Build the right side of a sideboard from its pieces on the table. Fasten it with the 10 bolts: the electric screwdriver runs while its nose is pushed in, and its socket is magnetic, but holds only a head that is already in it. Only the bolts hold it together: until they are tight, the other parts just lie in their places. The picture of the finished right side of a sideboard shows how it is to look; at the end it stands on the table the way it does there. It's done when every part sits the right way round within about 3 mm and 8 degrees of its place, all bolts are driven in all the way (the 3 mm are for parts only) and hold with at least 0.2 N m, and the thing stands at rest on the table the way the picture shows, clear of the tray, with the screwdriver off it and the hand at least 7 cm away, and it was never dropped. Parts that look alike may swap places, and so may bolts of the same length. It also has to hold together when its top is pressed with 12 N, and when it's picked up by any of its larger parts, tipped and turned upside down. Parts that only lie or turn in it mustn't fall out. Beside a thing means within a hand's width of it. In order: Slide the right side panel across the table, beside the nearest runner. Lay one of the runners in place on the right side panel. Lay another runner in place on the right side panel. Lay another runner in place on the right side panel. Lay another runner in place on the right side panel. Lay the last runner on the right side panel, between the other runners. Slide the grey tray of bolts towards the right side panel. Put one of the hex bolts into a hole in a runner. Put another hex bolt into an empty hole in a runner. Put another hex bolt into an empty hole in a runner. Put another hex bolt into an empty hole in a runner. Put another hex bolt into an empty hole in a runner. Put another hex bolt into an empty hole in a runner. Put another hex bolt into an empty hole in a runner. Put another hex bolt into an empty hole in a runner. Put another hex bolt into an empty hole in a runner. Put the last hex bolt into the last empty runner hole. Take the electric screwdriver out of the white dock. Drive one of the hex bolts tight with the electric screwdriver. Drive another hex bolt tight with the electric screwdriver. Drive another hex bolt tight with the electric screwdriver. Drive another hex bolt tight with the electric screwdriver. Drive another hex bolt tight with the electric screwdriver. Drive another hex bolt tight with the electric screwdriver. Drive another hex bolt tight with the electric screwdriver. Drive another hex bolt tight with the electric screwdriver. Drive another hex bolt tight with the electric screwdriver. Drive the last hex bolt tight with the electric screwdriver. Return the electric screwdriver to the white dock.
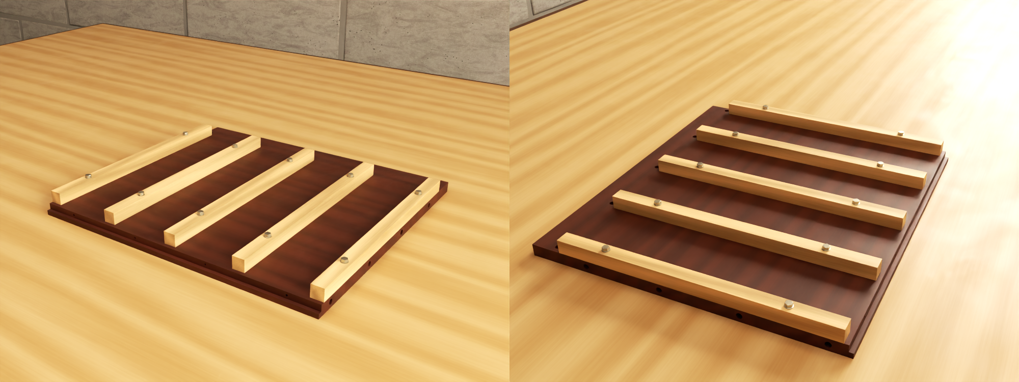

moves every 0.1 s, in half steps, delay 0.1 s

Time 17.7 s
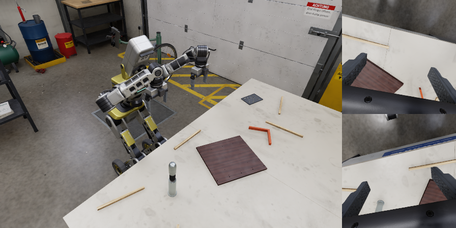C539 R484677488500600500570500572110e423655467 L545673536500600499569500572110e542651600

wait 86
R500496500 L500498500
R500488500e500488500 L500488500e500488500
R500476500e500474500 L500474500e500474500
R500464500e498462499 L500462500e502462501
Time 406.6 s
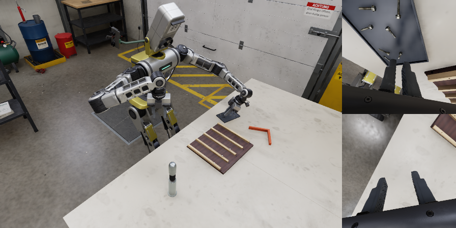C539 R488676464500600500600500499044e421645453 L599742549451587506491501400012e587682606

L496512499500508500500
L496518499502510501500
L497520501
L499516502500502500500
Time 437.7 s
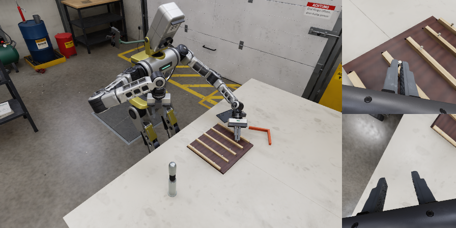C539 R488676464500600500600500499044e421645453 L604739482492560420401502511006e579694590

L498506499
hold
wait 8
L500502500
hold
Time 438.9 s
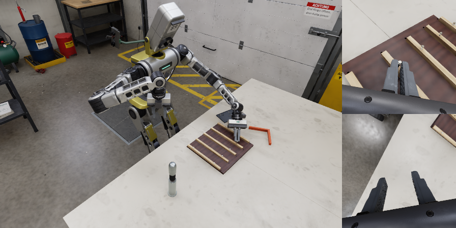C539 R488676464500600500600500499044e421645453 L604740481493560420401502511006e578694590

L501504498
L503504499
hold
hold
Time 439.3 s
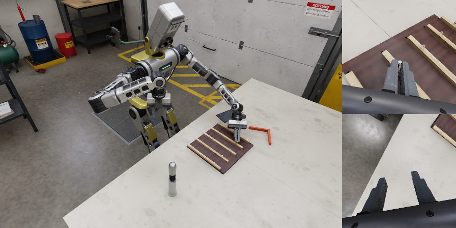C539 R488676464500600500600500499044e421645453 L604741481493560420401502511006e578694589

L500502500
L500504500
L500504500
L500506500
hold
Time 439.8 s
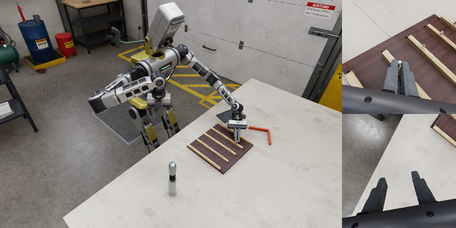C539 R488676464500600500600500499044e421645453 L604741481493560420401502511006e578694589

L500502500
hold
hold
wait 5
L500500500500500500514
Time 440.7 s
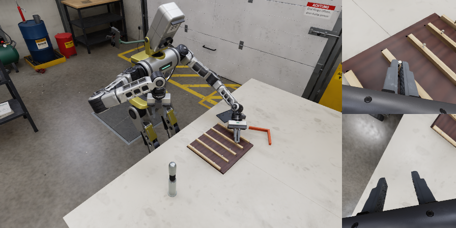C539 R488676464500600500600500499044e421645453 L604742481493560420401502511006e578695589

L500500500500500500508
hold
hold
hold
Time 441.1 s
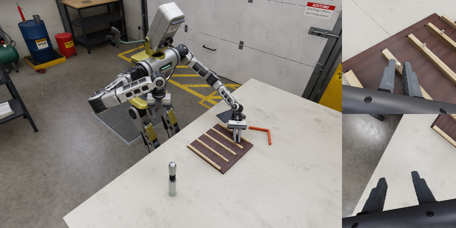C539 R488676464500600500600500499044e421645453 L604742481493560420401502511014e578695589

L500498500
L500496500
hold
hold
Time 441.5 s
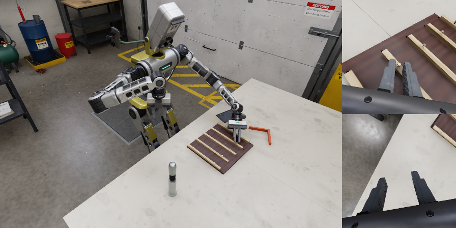C539 R488676464500600500600500499044e421645453 L604741481493560420401502511014e578695589

hold
hold
hold
hold
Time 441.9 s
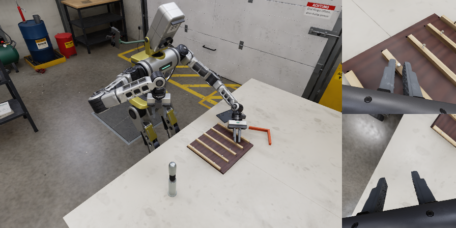C539 R488676464500600500600500499044e421645453 L604741481493560420401502511014e578694589

hold
hold
hold
hold
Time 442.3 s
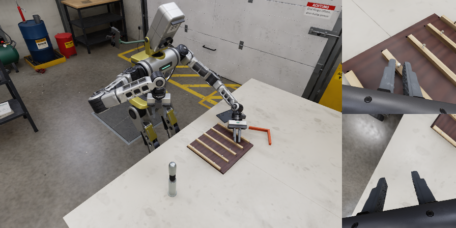C539 R488676464500600500600500499044e421645453 L604741481493560420401502511014e578694589

hold
hold
hold
hold
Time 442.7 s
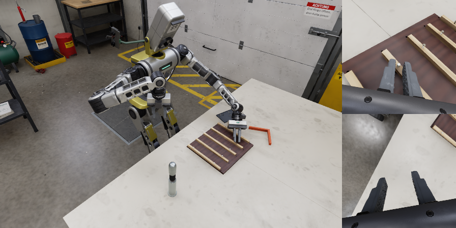C539 R488676464500600500600500499044e421645453 L604741481493560420401502511014e578694589

hold
hold
hold
hold
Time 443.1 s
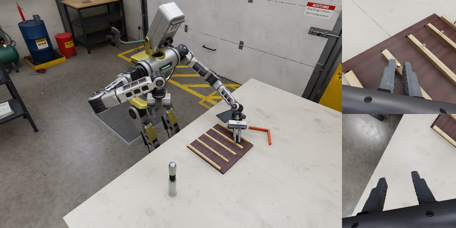C539 R488676464500600500600500499044e421645453 L604741481493560420401502511014e578694589

hold
hold
hold
hold
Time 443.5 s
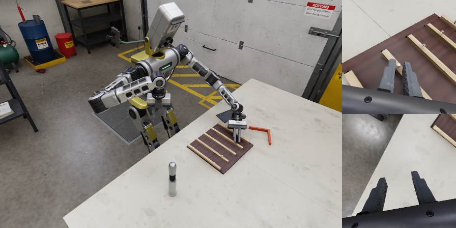C539 R488676464500600500600500499044e421645453 L604741481493560420401502511014e578694589

hold
hold
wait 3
L502490501
L502474504500500500503
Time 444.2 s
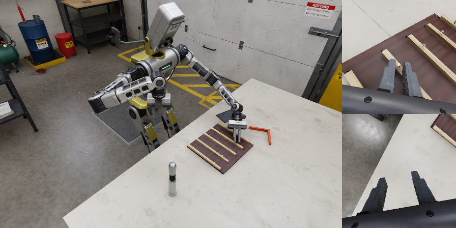C539 R488676464500600500600500499044e421645453 L604741481493560420401502511014e578694589

L503460517504496508500
L504452534508490520495
L505462554515478539500
L509484570524466559500
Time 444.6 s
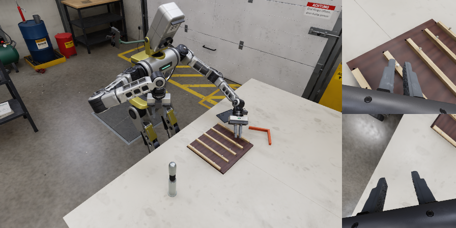C539 R488676464500600500600500499044e421645453 L605733485491562422400495507012e581691594

L509498580531456569500
L507500584535452571500
L508502587537450568500
L512502587539448564500
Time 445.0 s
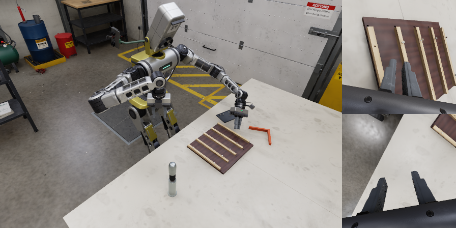C539 R488676464500600500600500499044e421645453 L607731502483571432417453472012e585686605

L511502589540446563500
L510500590542444559500
L508500589546442554500
L508502587548440551500
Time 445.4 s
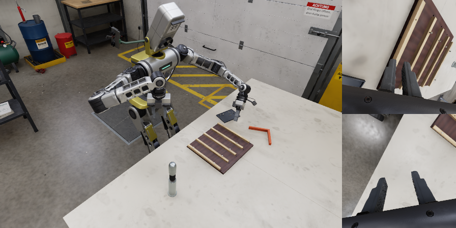C539 R488676464500600500600500499044e421645453 L609731522473579445465439429012e587682614

L506502588549440549500
L507500591551438546500
L506502585552438541500
L505510573552440537500
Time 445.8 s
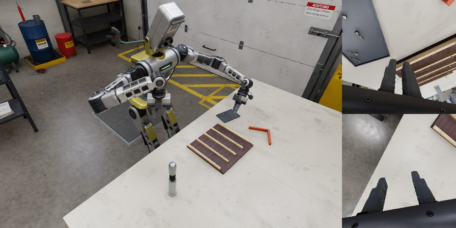C539 R488676464500600500600500499044e421645453 L610731544463585463530473409012e588676623

L505524554540454526500
L506540538521476512500
L503546524509492504500
L501540510
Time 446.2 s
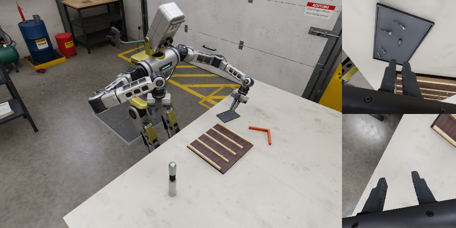C539 R488676464500600500600500499044e421645453 L611736554459587472556500417012e588676624

L500526500
L501512498
hold
hold
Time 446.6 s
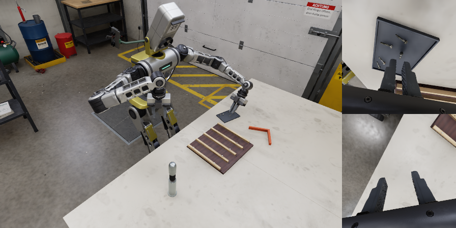C539 R488676464500600500600500499044e421645453 L611742556458587473557502418012e587678623

hold
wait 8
L498508499
L498516496
L496520495
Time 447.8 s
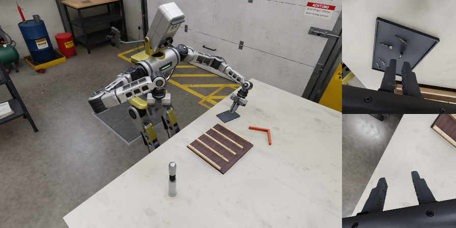C539 R488676464500600500600500499044e421645453 L611743555459587473557501418012e587678623

L497518498
L500514500
L501510498
L500508500
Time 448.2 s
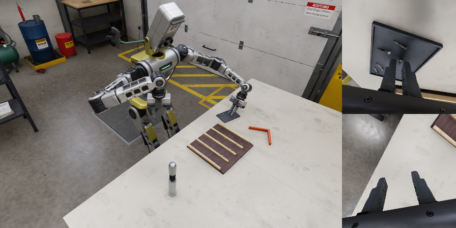C539 R488676464500600500600500499044e421645453 L610747555458587473557502418012e587680621

L502508501
L502504501
hold
hold
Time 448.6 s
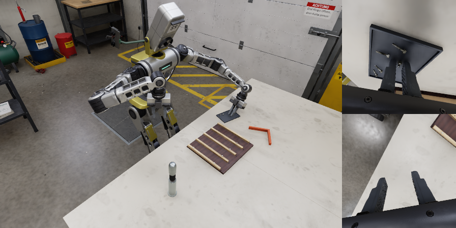C539 R488676464500600500600500499044e421645453 L611748555458587473557502418012e587680621

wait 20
L500502500500500500488
hold
hold
hold
hold
hold
L499500502
L500486500
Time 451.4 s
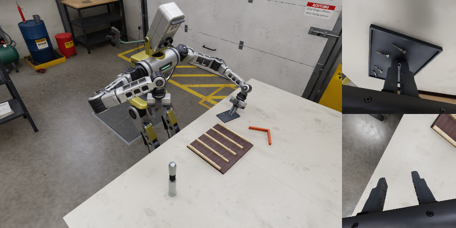C539 R488676464500600500600500499044e421645453 L611748555459587473557501418006e587680621

L498466496
L492446490497502498500
L486438481492510497500
L472450467476534489500
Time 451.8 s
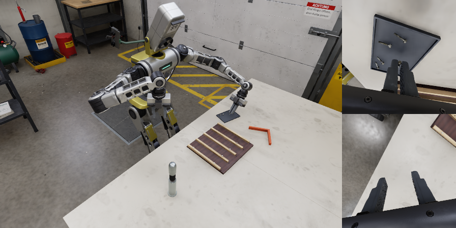C539 R488676464500600500600500499044e421645453 L610739553459587472556499417006e587677624

L455470451457558479500
L445484442448566473500
L440490439446568469500
L436492436447566465500
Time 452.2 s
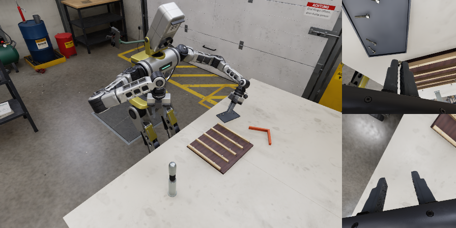C539 R488676464500600500600500499044e421645453 L601734544460584464521470407006e587677625

L436492436448564463500
L438492435449564461500
L439494433448564459500
L439494433449562454500
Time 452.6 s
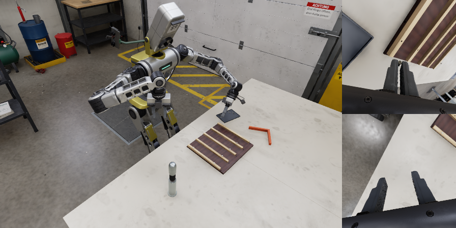C539 R488676464500600500600500499044e421645453 L588732530461579452464439429006e585682624

L438492435450558453500
L438492435451556451500
L439492436452556446500
L438492438451554444500
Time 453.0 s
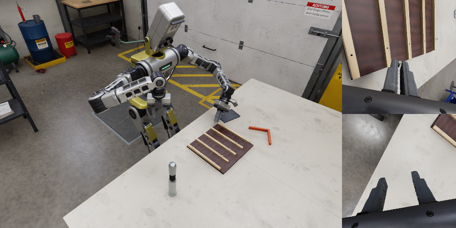C539 R488676464500600500600500499044e421645453 L574730515464572440420443480006e583688619

L439492440452552442500
L444496444455550441500
L450504448459544446500
L460518455472528462500
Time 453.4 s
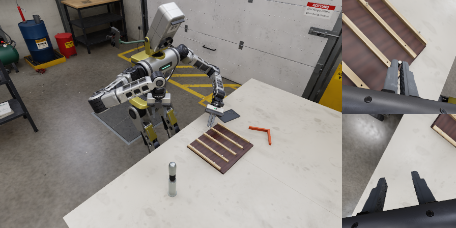C539 R488676464500600500600500499044e421645453 L561729501468564430406485530006e581693612

L471532464488514482500
L482534476496504495500
L491530485498500499500
L496518492
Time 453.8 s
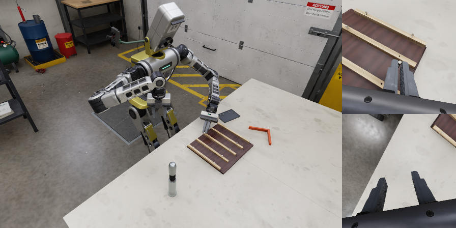C539 R488676464500600500600500499044e421645453 L555734493469560427410507544006e578698605

hold
hold
hold
hold
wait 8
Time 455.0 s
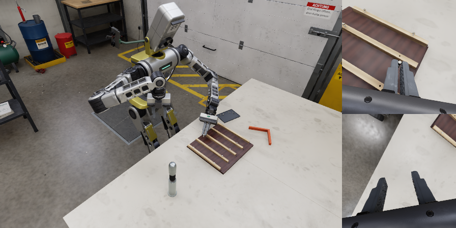C539 R488676464500600500600500499044e421645453 L554737492469560426410507544006e577699604

L496502492
L490502482502500501500
L485504471503500502500
L484506466503500502500
L487510472
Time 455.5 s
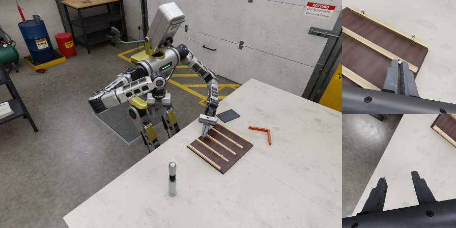C539 R488676464500600500600500499044e421645453 L552737489468561427410506544006e576699600

L494512484
L497510493
hold
hold
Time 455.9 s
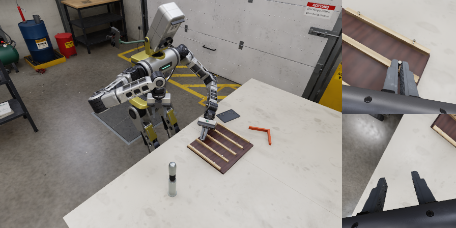C539 R488676464500600500600500499044e421645453 L550740484468561428410505544006e574701596

hold
L500500500502500501500
hold
hold
hold
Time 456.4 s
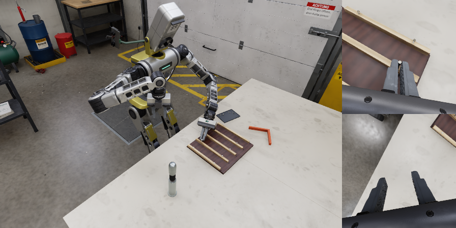C539 R488676464500600500600500499044e421645453 L550740484468561428410504544006e575700596

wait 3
L499500502499500502500
L501502503
L502504501
hold
L500504500
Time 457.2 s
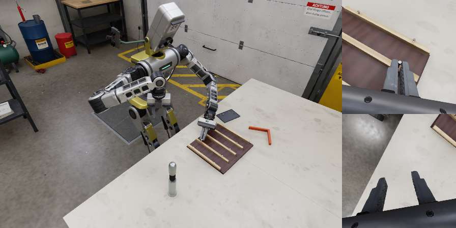C539 R488676464500600500600500499044e421645453 L550740485467561428410504544006e574701596

hold
L500504500
L501504498
L501506498
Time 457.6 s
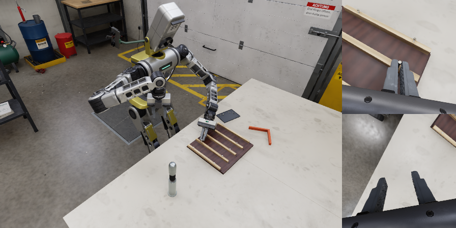C539 R488676464500600500600500499044e421645453 L550741484467561428410504544006e574701596

L500506500
hold
hold
hold
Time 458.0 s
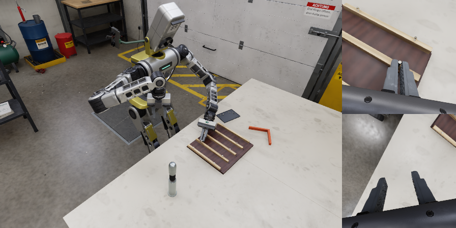C539 R488676464500600500600500499044e421645453 L550742484467561428410504544006e574701596

hold
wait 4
L500500500500500500514
L500500500500500500508
hold
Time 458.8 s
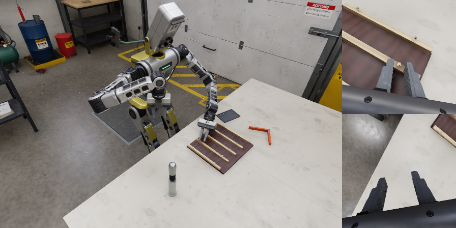C539 R488676464500600500600500499044e421645453 L550742484467561428410504544020e574701596

L498498499
L498494499
hold
hold
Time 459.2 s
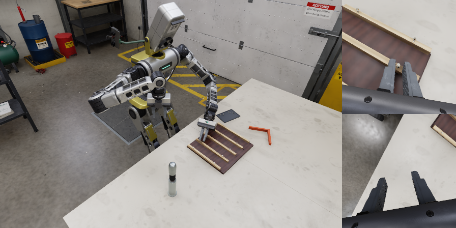C539 R488676464500600500600500499044e421645453 L550741484467561428410504544014e574701596

hold
hold
hold
hold
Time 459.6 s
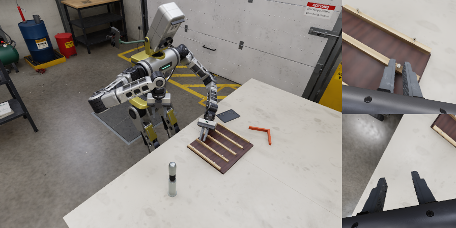C539 R488676464500600500600500499044e421645453 L550741484467561428410504544014e574701596

hold
hold
hold
hold
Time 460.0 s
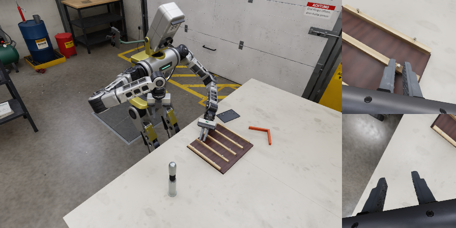C539 R488676464500600500600500499044e421645453 L550741484467561428410504544014e574701596

hold
hold
hold
hold
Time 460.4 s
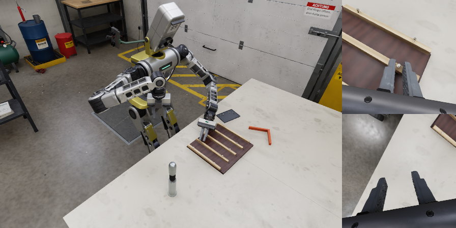C539 R488676464500600500600500499044e421645453 L550741484467561428410504544014e574701596

hold
hold
hold
hold
